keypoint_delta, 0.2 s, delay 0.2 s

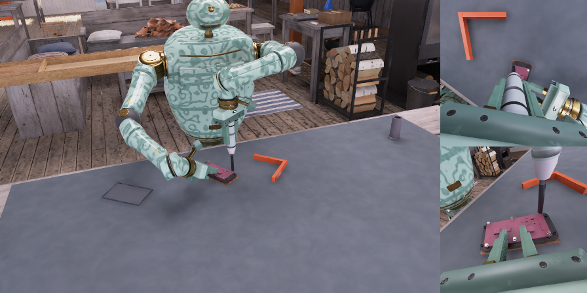R -66 710 1170, 56 49 67, 77 -1 -64, 23. L 8 587 1165, 3 100 1, -65 3 -76, 31. Base. Camera 1503, -2 47 88, 100 5 0

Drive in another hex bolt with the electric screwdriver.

R500507499501502496494503502 L514508499499499504487501489 B500500500
